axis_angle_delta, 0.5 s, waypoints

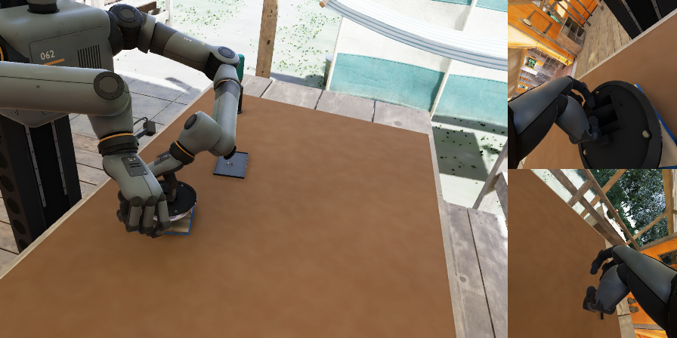R 570 -266 980, 1 -27 -96, 97 -22 8, 13, tips 17 26 108, 26 67 109, 6 43 75, -13 40 67. L 408 -43 824, 13 -22 -97, 75 66 -5, 9, tips 17 -27 108, 25 -62 108, 6 -43 70, -13 -40 62. Base. Camera 961 -655 1478, -36 75 -55, 87 49 10

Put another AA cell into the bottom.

right position: 0.0 0.1 0.0; rotation: -0.15 0.04 0.99 0.8; thumb: -0.1 0.0 0.0; index: 0.0 0.0 0.0; middle: 0.0 0.0 -0.1; ring: 0.0 0.0 0.0
left position: 1.0 -0.9 1.0; rotation: 0.29 0.73 0.61 0.9; gripper: 1.2; thumb: 0.1 0.1 -0.1; index: 0.0 0.1 -0.1; middle: 0.0 0.0 0.4; ring: 0.0 0.0 0.3
base: 0.1 0.0 0.0
